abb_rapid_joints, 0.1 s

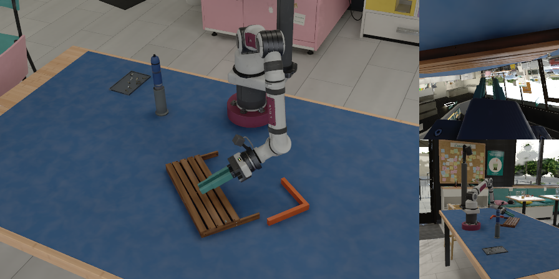R joints -36 59 104 -116 79 -28, 470 65 69, 67 -65 -36, 74 64 20, 15. Camera 1446 665 1130, -68 -40 -61, -46 88 -6
MoveAbsJ [-36.0,59.3,104.5,-115.8,79.2,-27.6], vmax, fine, tool0;
g_MoveTo 15.1;

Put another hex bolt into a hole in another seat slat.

MoveAbsJ [-31.9,57.7,104.6,-105.3,79.5,-23.8], vmax, fine, tool0;
